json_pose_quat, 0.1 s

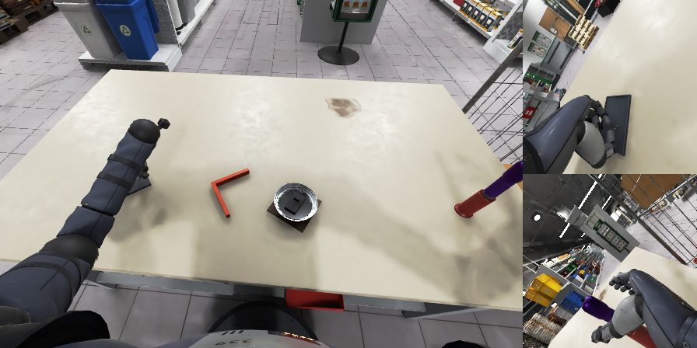R 459 -617 944, 50 87 0, 87 -50 1, 87, tips 15 -4 125, 21 98 125, 4 98 126, -12 99 121, -27 95 107. L 522 435 780, -21 3 -98, -21 -98 1, 2, tips 17 -34 106, 18 -60 108, 6 -43 74, -10 -41 66, -21 -39 60. Base. Camera 124 5 1359, 60 4 -80, 7 -100 0
{"right": {"position": [0.459, -0.617, 0.944], "rotation": [0.352, -0.611, -0.357, -0.613], "gripper": 0.087, "thumb": [0.015, -0.004, 0.125], "index": [0.021, 0.098, 0.125], "middle": [0.004, 0.098, 0.126], "ring": [-0.012, 0.099, 0.121], "little": [-0.027, 0.095, 0.107]}, "left": {"position": [0.522, 0.435, 0.780], "rotation": [0.004, -0.989, 0.106, 0.104], "gripper": 0.002, "thumb": [0.017, -0.034, 0.106], "index": [0.018, -0.060, 0.108], "middle": [0.006, -0.043, 0.074], "ring": [-0.010, -0.041, 0.066], "little": [-0.021, -0.039, 0.060]}, "base": [0.000, 0.000, 0.000]}

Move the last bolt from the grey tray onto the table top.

{"right": {"ring": [-0.012, 0.100, 0.121], "little": [-0.028, 0.098, 0.105]}, "left": {"position": [0.524, 0.439, 0.769], "rotation": [0.005, -0.988, 0.117, 0.104], "thumb": [0.017, -0.034, 0.107]}}
